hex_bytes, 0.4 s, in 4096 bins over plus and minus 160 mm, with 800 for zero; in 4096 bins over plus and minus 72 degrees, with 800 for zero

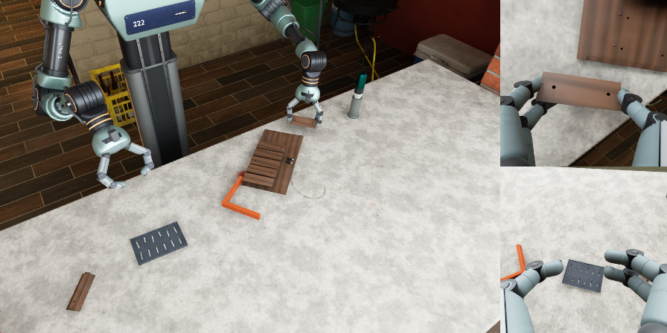R -288 699 653, 48 71 -52, -73 0 -68, 47, tips 0 -33 130, 12 32 131, -12 32 131. L 203 920 1181, -9 97 -22, -98 -5 19, 82, tips 0 52 146, 12 -56 146, -12 -39 146. Base. Camera 964, 0 70 71, 100 0 0

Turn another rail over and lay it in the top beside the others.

800800800800800800A0480080080080080080080080080071E7778F28077E6810789800800800800800800800800800800800800
